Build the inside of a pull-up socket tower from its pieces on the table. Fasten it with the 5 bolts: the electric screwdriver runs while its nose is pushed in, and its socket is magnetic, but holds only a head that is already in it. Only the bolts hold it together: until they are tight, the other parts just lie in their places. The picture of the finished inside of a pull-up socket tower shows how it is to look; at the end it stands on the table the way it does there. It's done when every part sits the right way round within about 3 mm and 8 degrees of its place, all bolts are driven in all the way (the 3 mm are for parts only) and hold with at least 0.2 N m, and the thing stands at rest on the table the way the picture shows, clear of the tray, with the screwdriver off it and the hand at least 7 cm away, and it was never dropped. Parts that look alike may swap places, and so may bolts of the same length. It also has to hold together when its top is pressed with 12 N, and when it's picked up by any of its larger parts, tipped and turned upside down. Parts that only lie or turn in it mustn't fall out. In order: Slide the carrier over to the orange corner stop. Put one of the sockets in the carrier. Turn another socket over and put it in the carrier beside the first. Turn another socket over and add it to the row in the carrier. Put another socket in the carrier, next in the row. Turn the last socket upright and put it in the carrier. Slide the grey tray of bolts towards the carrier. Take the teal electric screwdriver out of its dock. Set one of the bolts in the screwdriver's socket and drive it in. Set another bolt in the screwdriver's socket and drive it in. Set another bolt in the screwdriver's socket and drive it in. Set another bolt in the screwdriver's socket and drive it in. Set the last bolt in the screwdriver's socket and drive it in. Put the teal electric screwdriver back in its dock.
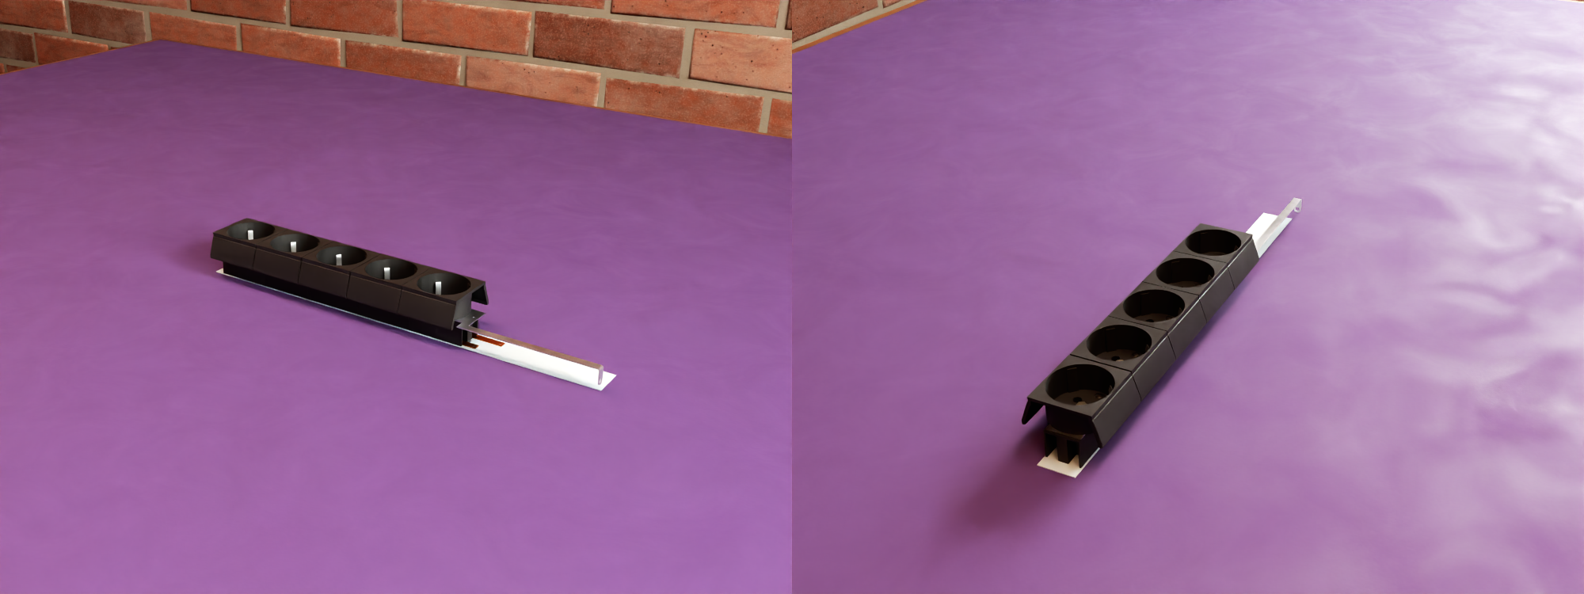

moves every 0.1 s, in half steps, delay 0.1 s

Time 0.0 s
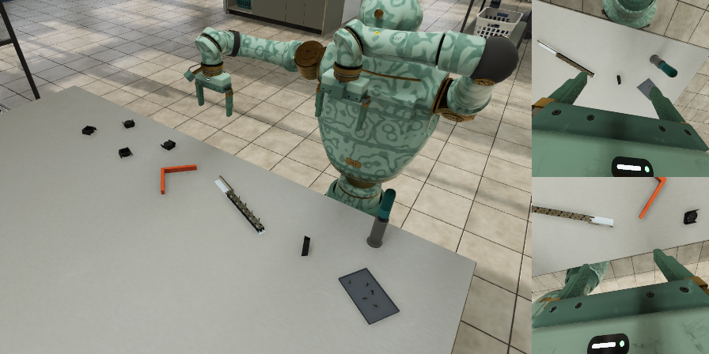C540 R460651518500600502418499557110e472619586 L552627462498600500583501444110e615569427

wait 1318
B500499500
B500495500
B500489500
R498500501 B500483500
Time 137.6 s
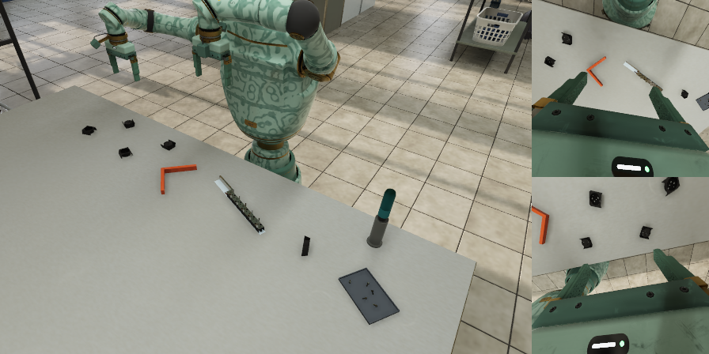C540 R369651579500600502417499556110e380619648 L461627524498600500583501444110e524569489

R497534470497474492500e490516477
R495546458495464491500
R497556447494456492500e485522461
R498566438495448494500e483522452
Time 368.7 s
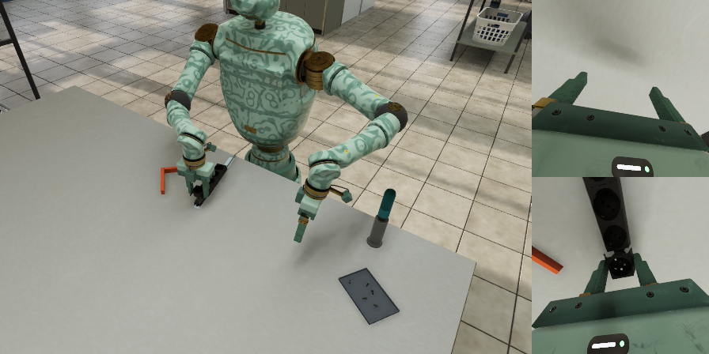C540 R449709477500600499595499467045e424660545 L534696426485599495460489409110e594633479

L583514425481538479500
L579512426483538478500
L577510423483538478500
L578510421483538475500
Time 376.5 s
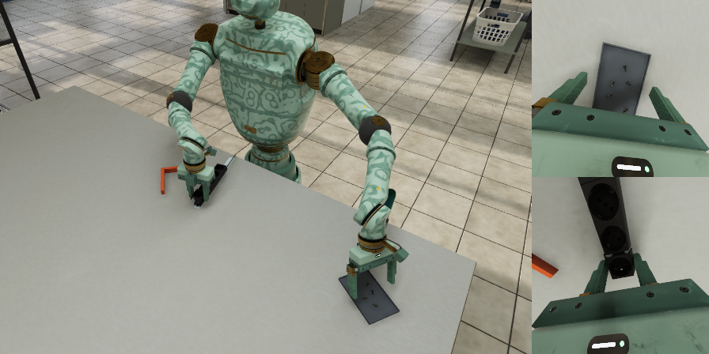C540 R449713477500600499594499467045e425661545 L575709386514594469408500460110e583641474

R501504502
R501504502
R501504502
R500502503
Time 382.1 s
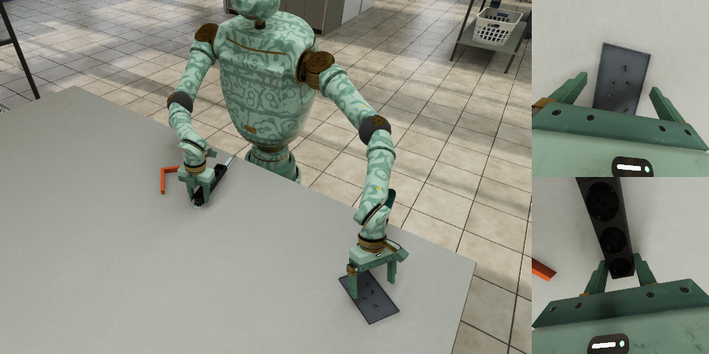C540 R449715477500600499594499467045e426662545 L575709387514594469408500460110e583641474

R501502502
hold
hold
R500502503
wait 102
R500502500500500500517
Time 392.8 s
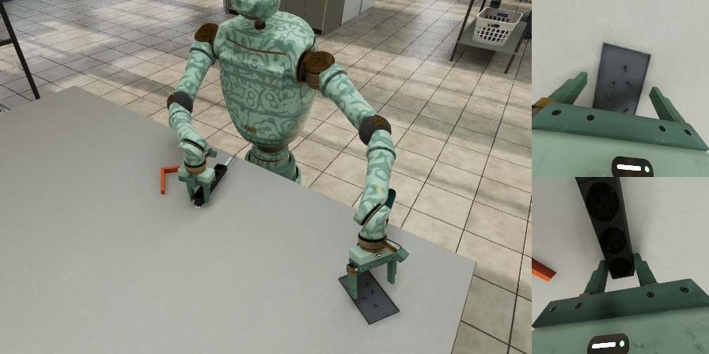C540 R449715477500600498594499467045e426662545 L575709386514594469408500460110e583641474

L498504501
L498512501
L497522502502500499500
L497530502
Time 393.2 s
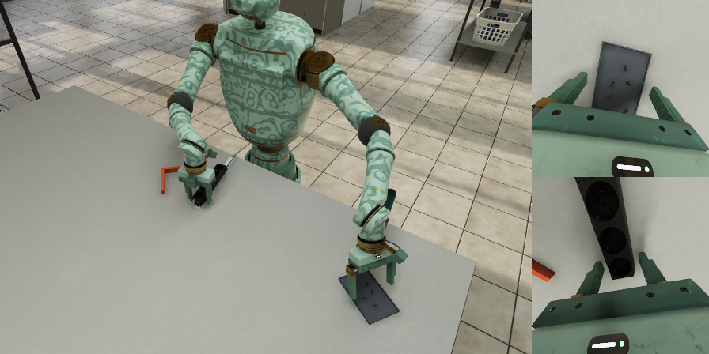C540 R449715477500600499594499467062e426662545 L575711386514594469408500460110e582642474

L498528501
L500518500
L501508502
hold
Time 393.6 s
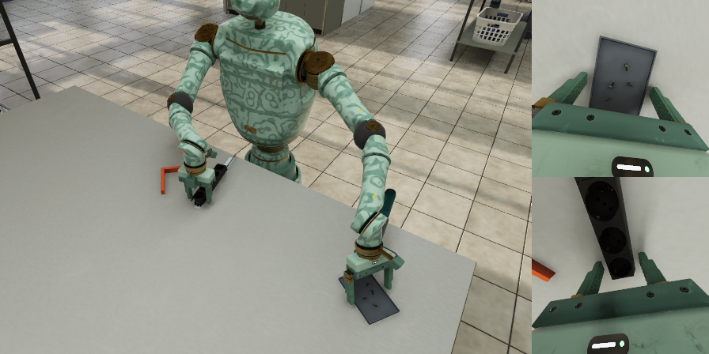C540 R449715477500600499594499467062e426662545 L575716386514594470408501460110e579644473

L501500502
L501500502
L501500502501500502460
L501498502501500502460
L498498501500500500460
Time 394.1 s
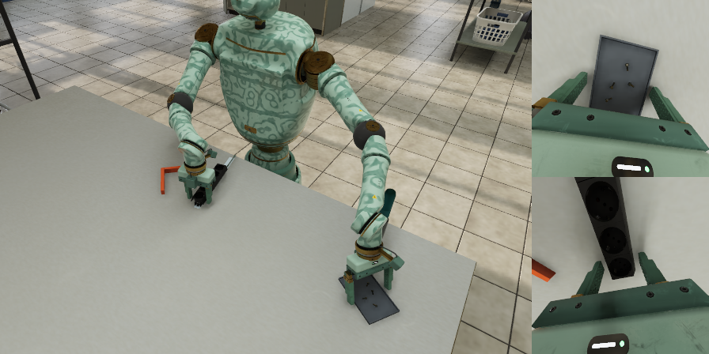C540 R449715477500600499594499467062e426662545 L575717387513594470408501461097e579645473

L501498502499500498490
L501498502499500498490
L501498502502500499490
hold
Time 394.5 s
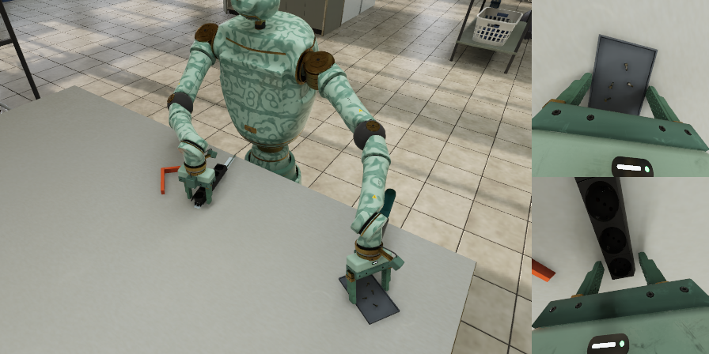C540 R449715477500600499594499467062e426662545 L574717387514594470408500461096e579645473

hold
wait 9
L500494503
L498488507
L486484521
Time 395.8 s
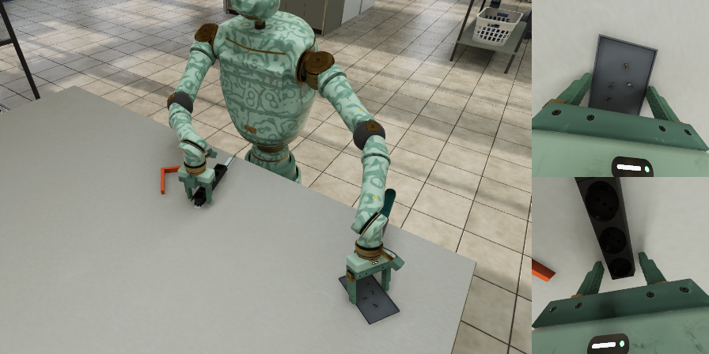C540 R449715477500600499594499467062e426662545 L574717387513594470408501461096e579645473

L469484539
L456488554
L451486564498500501500
L449488565
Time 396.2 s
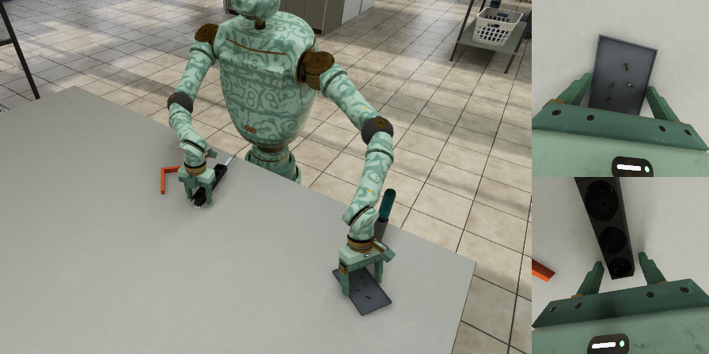C540 R449715477500600499594499467062e426662545 L569716394514594470408502460096e586642476

L449490565
R500498503 L449492565
L449492565
L449492565e510490503
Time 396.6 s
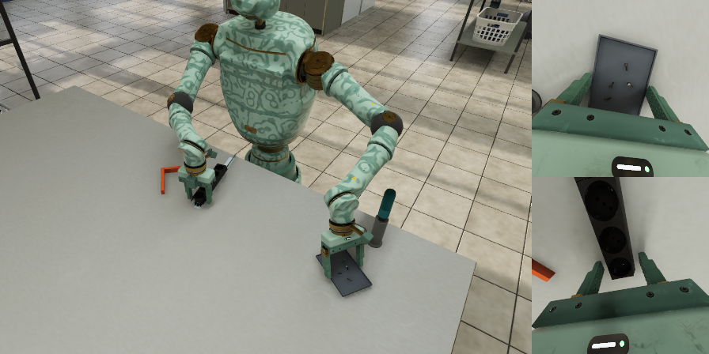C540 R449715477500600499594499467062e426662545 L559715407514594470408501460096e593640480

L446492565
L446490565
L448490566
L449492565
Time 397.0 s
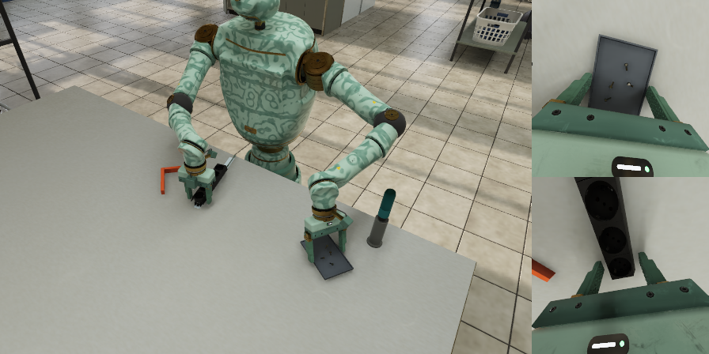C540 R449715477500600499594499467062e425663545 L548715420514594470408501460096e595639480

L445494563
L447494562
L448494563
L446494565
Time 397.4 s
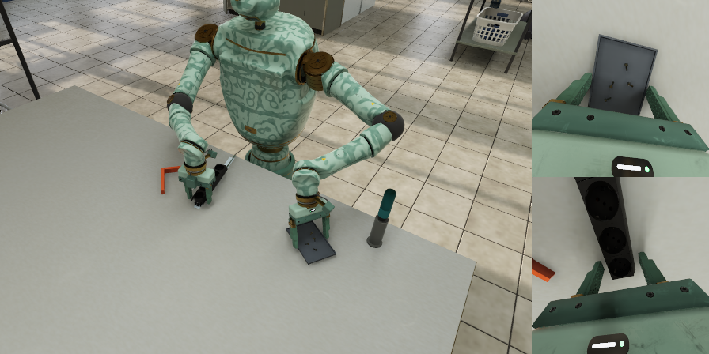C540 R449715477500600499594499467062e425662545 L538715433514594470408501460096e593640480

L444492564
L444492564
L445492566e464512483
L443492567
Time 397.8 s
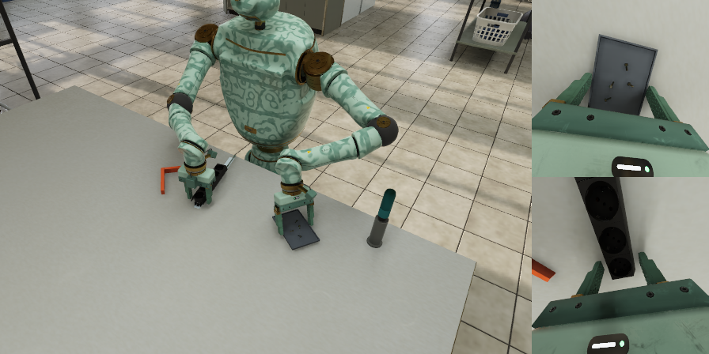C540 R449715477500600499594499467062e425663545 L527715446514594470408501460096e588643477

L442492568
L445494566
L450496562
L458498550
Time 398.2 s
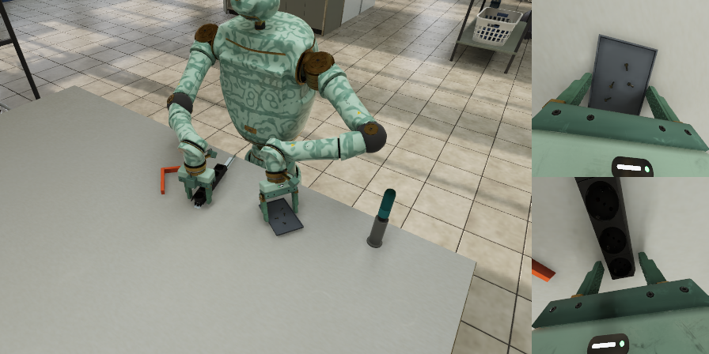C540 R449715477500600499594499467062e426662545 L516715460514594470408501460096e579647474

L471498538
L484500522
L493502511
L498502504
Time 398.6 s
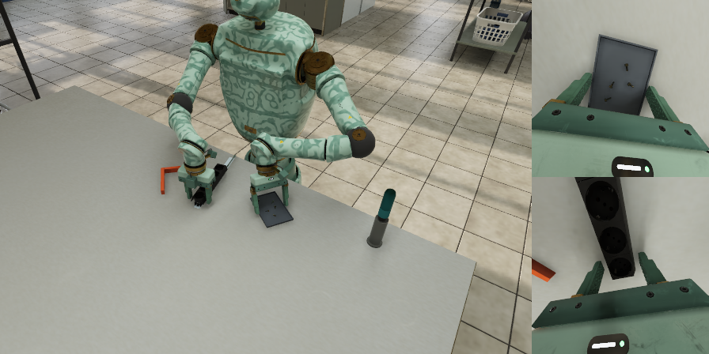C540 R449715477500600499594499467062e425662545 L509716468514595470408501460096e572650472

L500498503
hold
hold
hold
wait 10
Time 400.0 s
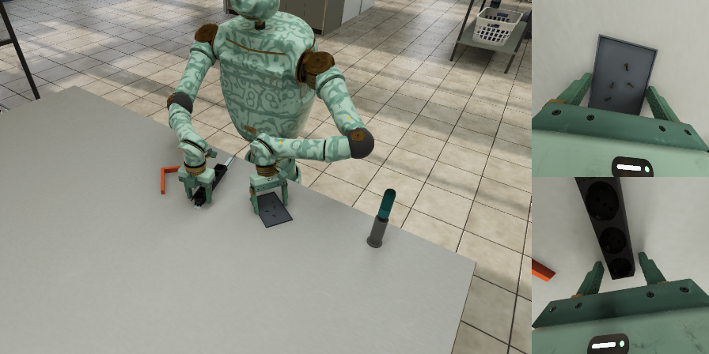C540 R449715477500600499594499467062e426662545 L509717468514595470408501460096e572651472

hold
hold
hold
hold
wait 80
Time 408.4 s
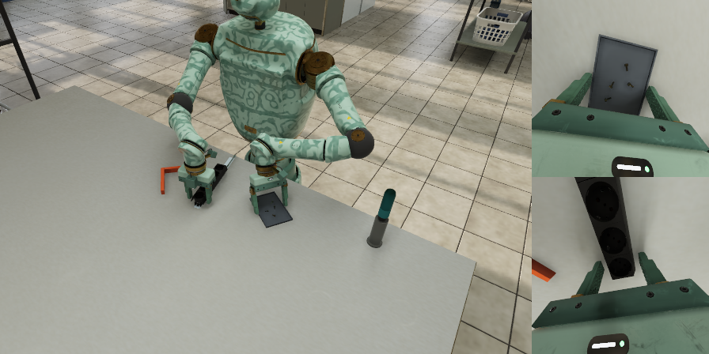C540 R449715477500600499594499467062e425662545 L509716468514595470408501460096e572651472

hold
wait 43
R500494500 L500502500500500500514
R500482500
R498462507500502500500 L501496502
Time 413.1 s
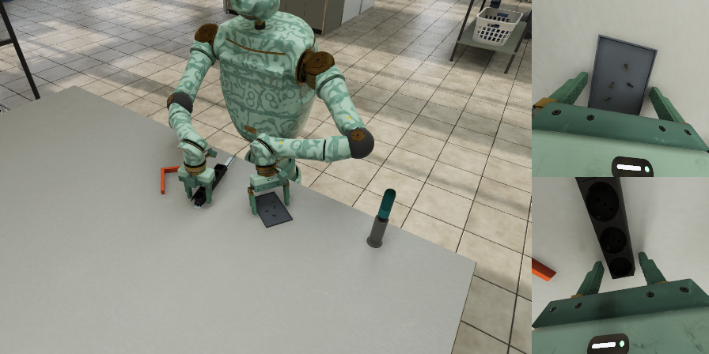C540 R449714477500600499594499467062e425662545 L509717468514595470408501460110e572651472

R489440521500508500500 L501484502
R476438541500516500500 L501466502501498502500
R460454566500528500500 L502444503501490504500
R449472588502536499500 L503424500503478508500
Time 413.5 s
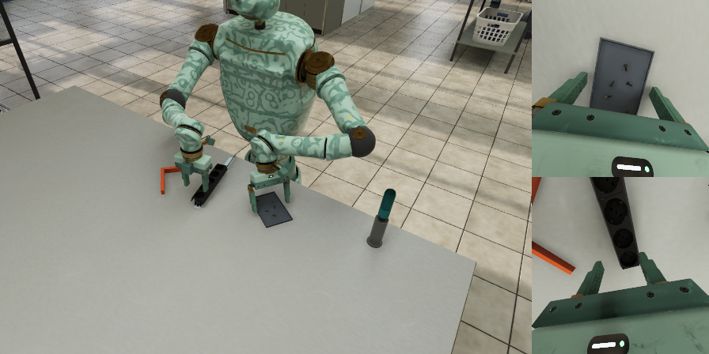C540 R446703482500600498591499460062e419661547 L509712468513595471409500459110e572649472

R445484599503538500500 L503410498508464514500
R445488601503538500500 L504402495509452518500
R446490600503538500500 L502400493512448519500
R446490600503540498500 L501398492514448517500
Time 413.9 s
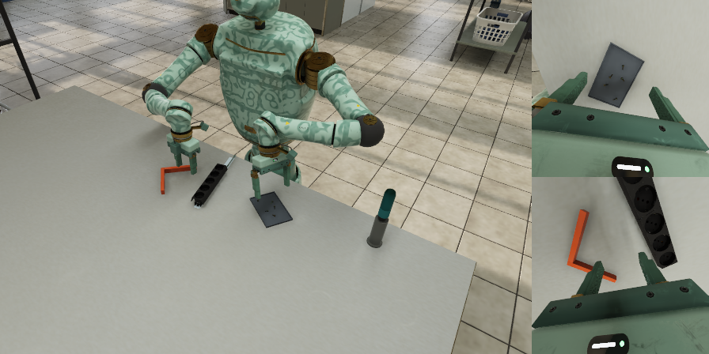C540 R435700502499600497577499436062e399661561 L510693467509597479424493436110e576639470

R448490599503540498500e432484586 L499398493512446516500
R449488601504540499500 L499398496513446513500
R447486602503538500500 L500396497514446512500
R445484601503538500500 L502398496514448512500
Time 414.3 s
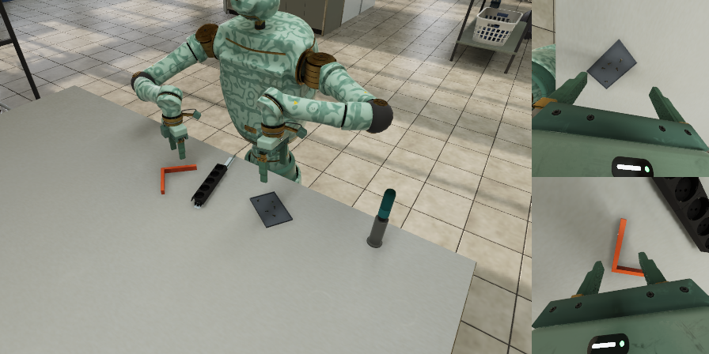C540 R424698522499600498556499417062e385658579 L510672466504599490454493411110e579627470

R448484599502538499500e460474605 L502410496513452510500
R451486596502540499500 L502428496512460506500
R454490591503536500500 L502450499508474504500
R461492574503530500500 L502470499504486502500
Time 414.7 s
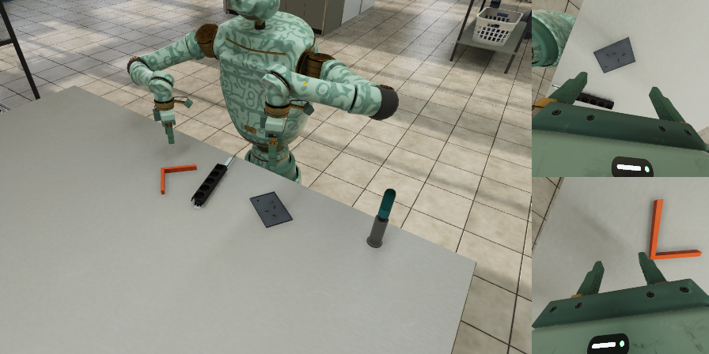C540 R413695542499600497531498405062e376652601 L511655465499600500484500401110e581617472

R472494552502520499500
R484496528502512499500
R491498512 L500500500
hold
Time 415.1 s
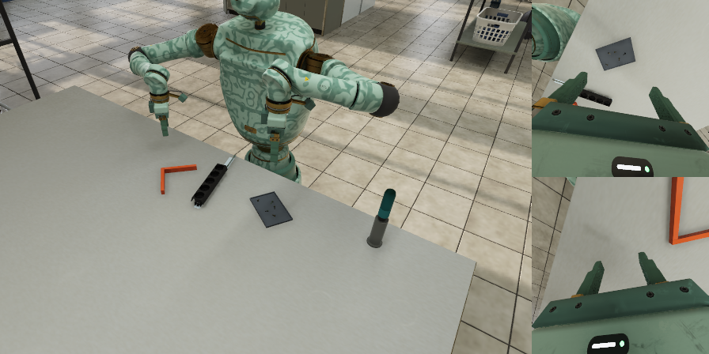C540 R408694551499600498519499402062e374647615 L511653465498600501488501401110e581615472

hold
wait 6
B500502500
B500507500
B500513500
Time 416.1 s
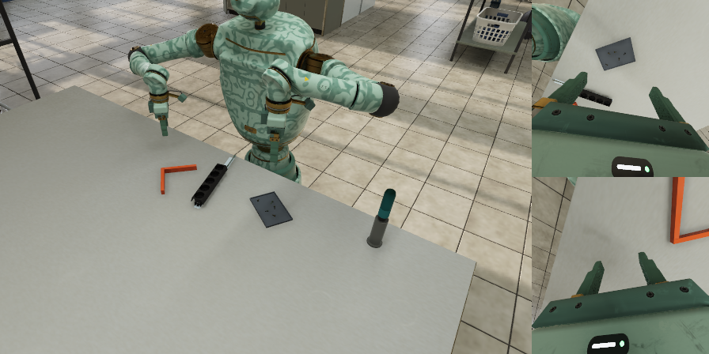C540 R407694551499600499519499402062e374647615 L511653465499600501488501401110e581615472

B500520500
B500525500
B500530500
B500536500
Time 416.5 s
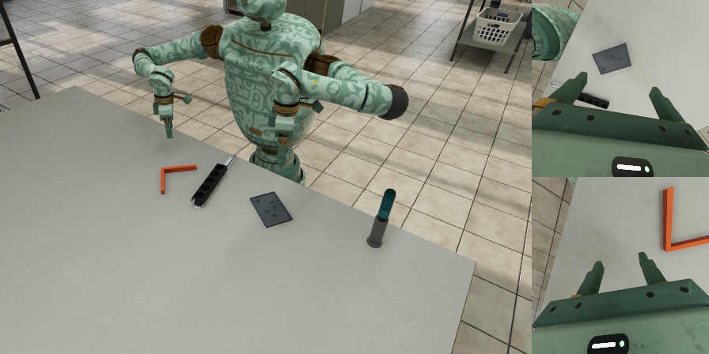C540 R414694546499600499519499402062e380647611 L517653461499600501488501401110e588615467

B500541500
B500545500
B500550500
B501554500
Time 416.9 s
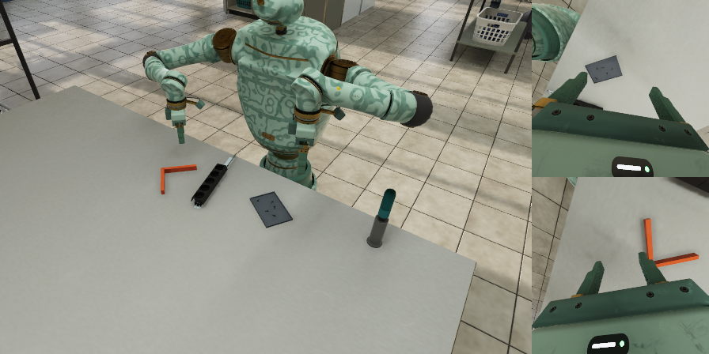C540 R427694537499600499519499402062e394647602 L531653451499600501488501401110e601615458

R503498500 B501557500
B500560500
B500562500
B500565500
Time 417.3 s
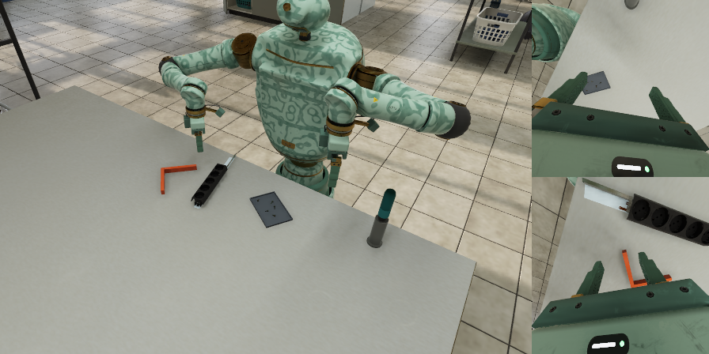C540 R447694524499600499519499402062e413647589 L551653438499600501488501401110e621615445

B500566500
B500567500
B500566501
B500567501
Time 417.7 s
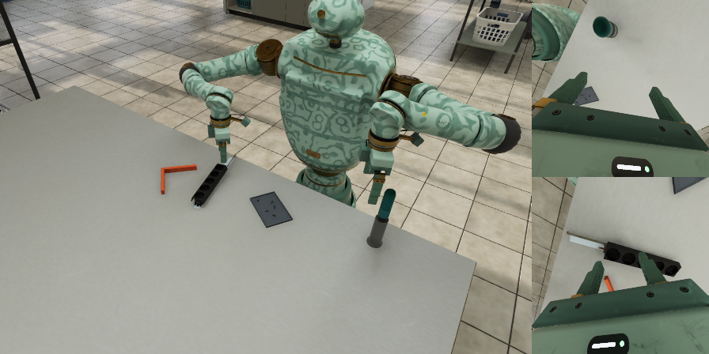C540 R470693508499600499519499402062e436647573 L573653422498600501488501401110e643615429

B501566500
B501565500
B500563500
B500561500
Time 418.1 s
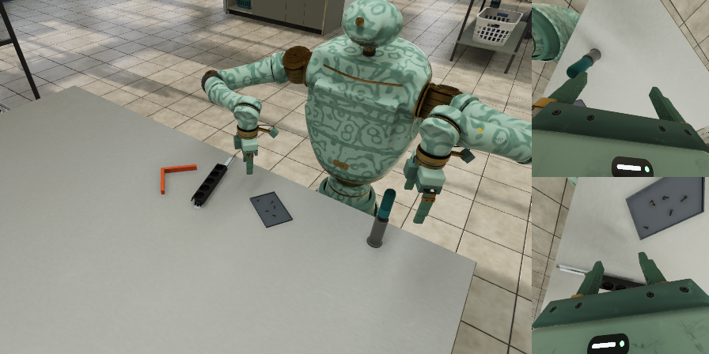C540 R493693493499600499519499402062e458647557 L596653407498600501488501401110e666615414

B500558500
B500555500
B500551500
B500548500
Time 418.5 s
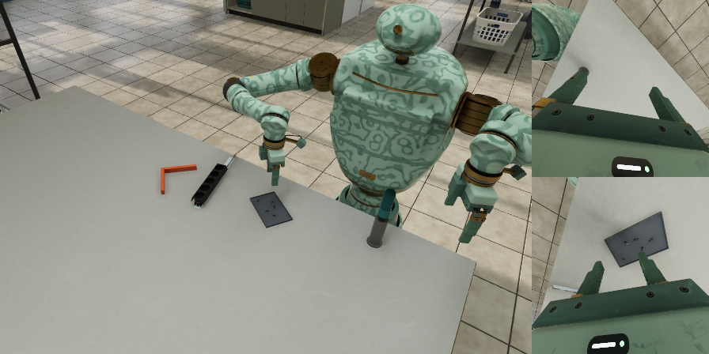C540 R513693479499600499519499402062e479647544 L617653393498600501488501401110e686615400

B500542500
B500538500
B501532500
B501527500
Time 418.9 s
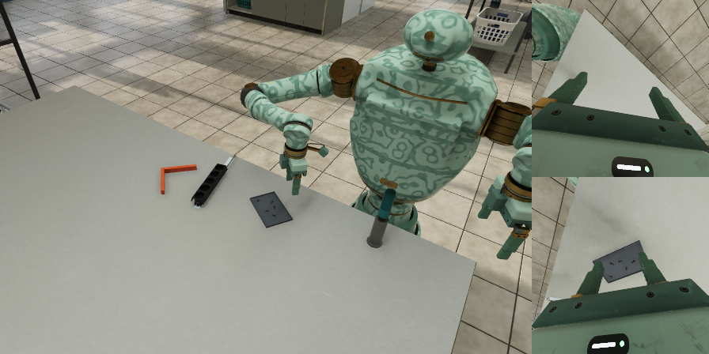C540 R528693469499600499519499402062e494647533 L632653383498600501488501401110e702615390

B500521500
B500515500
B500509500
hold
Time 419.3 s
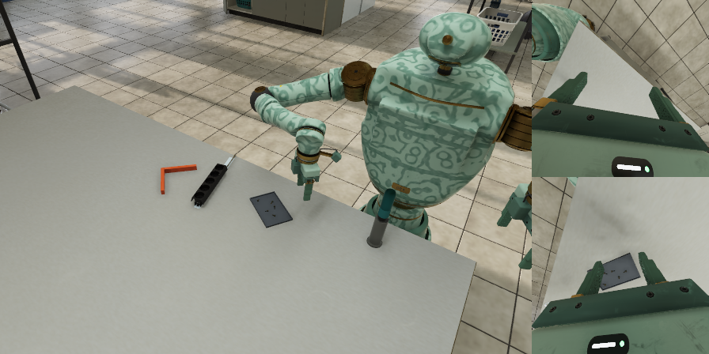C540 R536693463499600499519499402062e501647528 L640653377498600501488501401110e709615385

hold
hold
hold
hold
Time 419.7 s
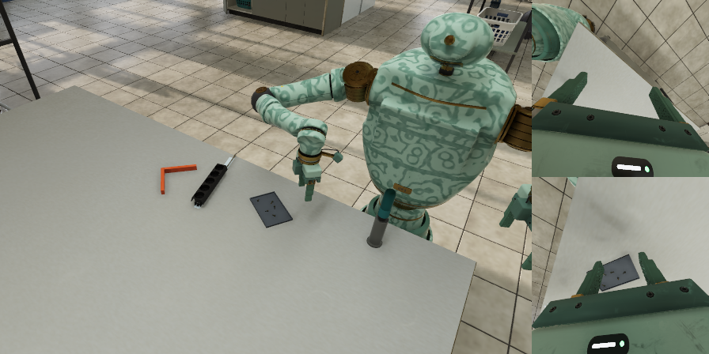C540 R536693463499600499519499402062e502647528 L640653377499600501488501401110e710615384

hold
hold
hold
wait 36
R509494495500506500500
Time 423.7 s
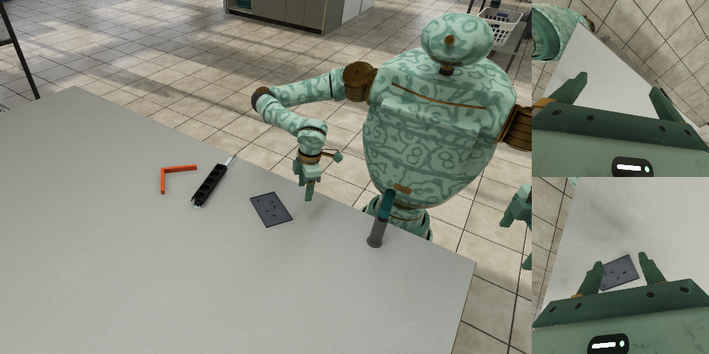C540 R536693463499600499519499402062e502647528 L640653377499600501488501401110e710615384

R520486490500514500500
R541474478500528500500
R562464469500544500494
R579454461500554500500
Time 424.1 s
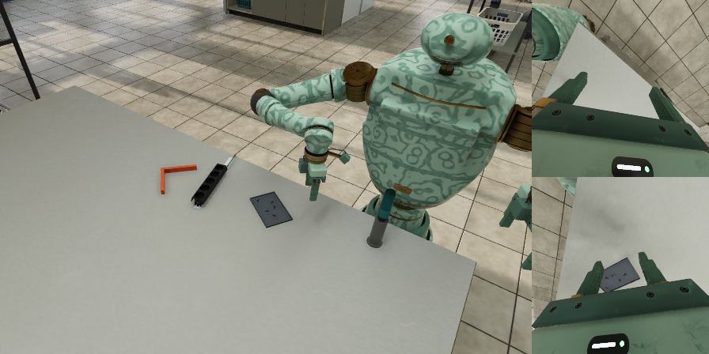C540 R542690460499600499504499400062e502646522 L640653377499600501488501401110e710615384

R585448456500560500500
R590446456500562500500
R591446457500564500500
R589446458500564497500
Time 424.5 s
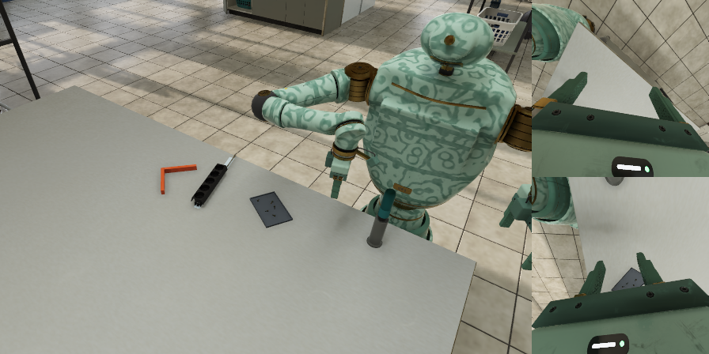C540 R560679450497600499462498407056e503636500 L640653377499600501488501401110e710615384

R589446458500564497500e546430403
R588444457499564498500
R586442458499562498500
R582446459499560498500
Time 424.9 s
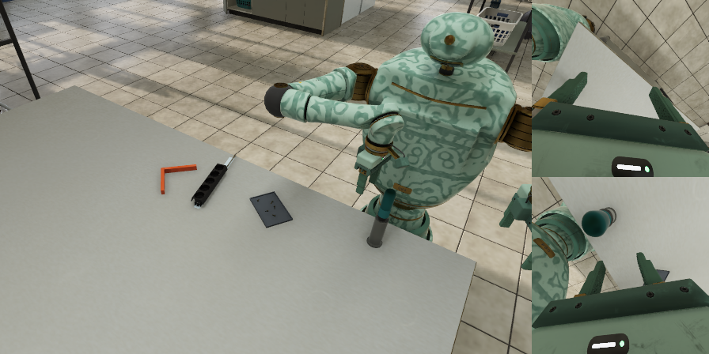C540 R577668441497600500425498434056e513620478 L640653377499600501488501401110e710615384

R573456461499556498500e562440446
R552480469499540498500
R528506483500520497500
R509514495
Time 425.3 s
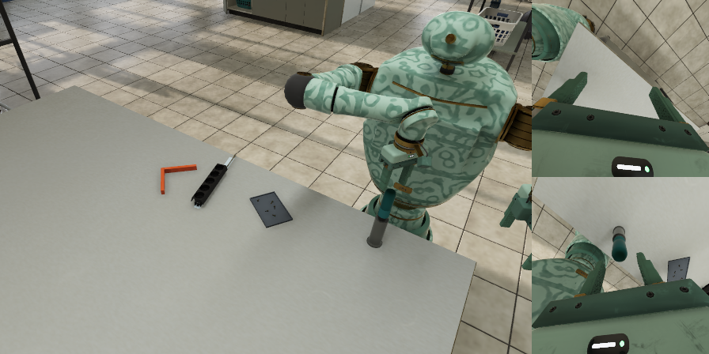C540 R590662434497600501407498463056e525607467 L640653377498600501488501401110e710614384

R502506499499502498500
hold
hold
R500498500499500498500
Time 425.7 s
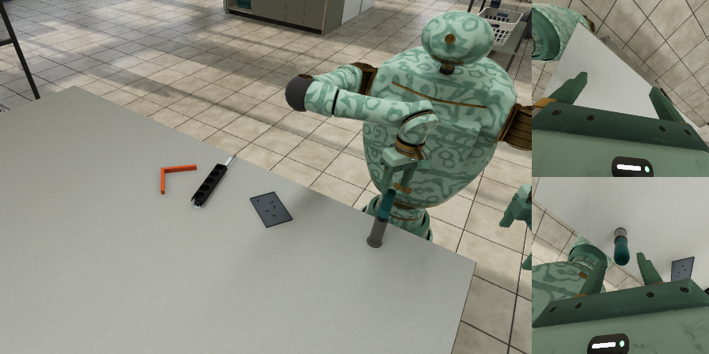C540 R590663434498600501407498464056e526608466 L640653377498600501488501401110e710615384

hold
hold
R501500502
hold
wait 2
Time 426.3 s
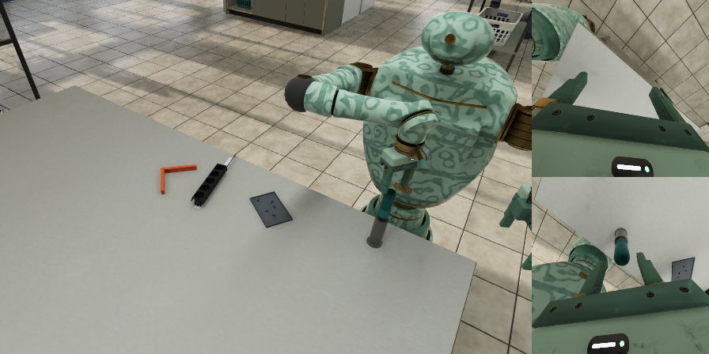C540 R590663434499600501407499464056e526609466 L640653377498600501488501401110e710615384

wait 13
R501502502
R500512503
R498526501
R497544500
R497556500
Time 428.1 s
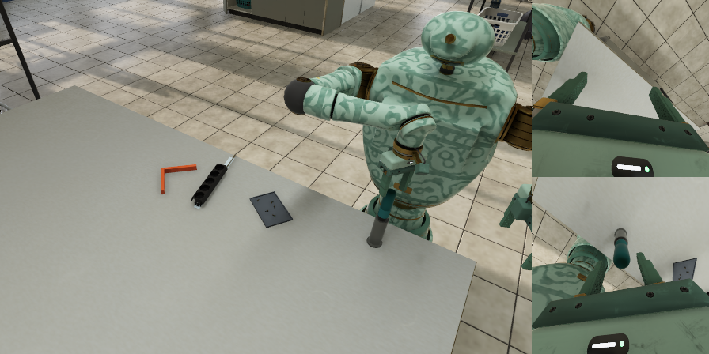C540 R590667434499600501407499464056e525611466 L640653377498600501488501401110e710615384

R498560501e494554495
R500554503
R501538502
R500520500
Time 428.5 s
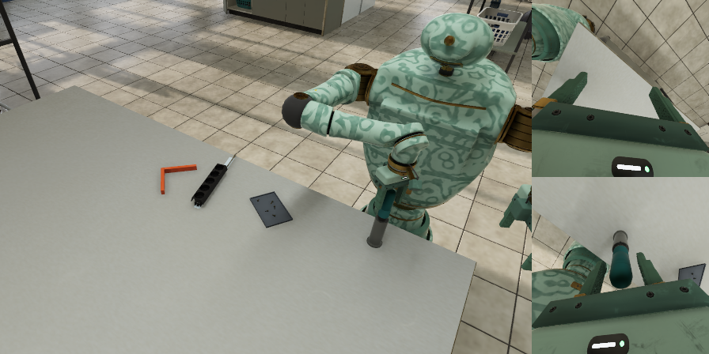C540 R590679434499600501407499465056e524621465 L640653377499600501488501401110e710615384

R501510502
hold
hold
R501500502500500500460
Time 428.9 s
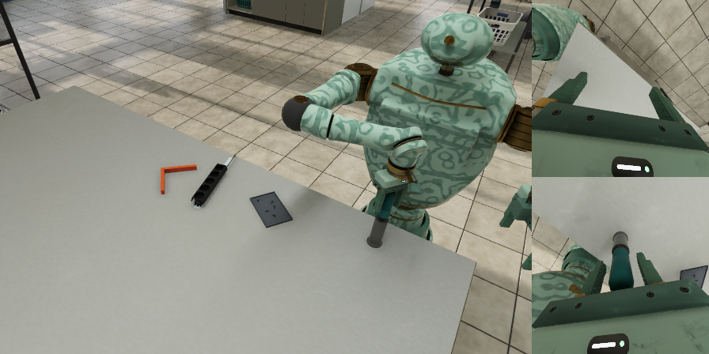C540 R590681434499600501407499464056e525623464 L640653377498600501488501401110e710615384

R501500502500500500460
R500500503500500500460
R501500502502500499490
R501500502502500499490
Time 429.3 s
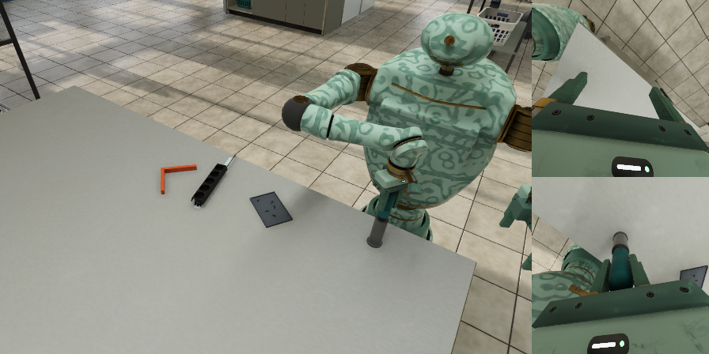C540 R590681434498600501407499464032e525623464 L640653377498600501488501401110e710615384

R501500502500500500490
hold
hold
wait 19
R500492503
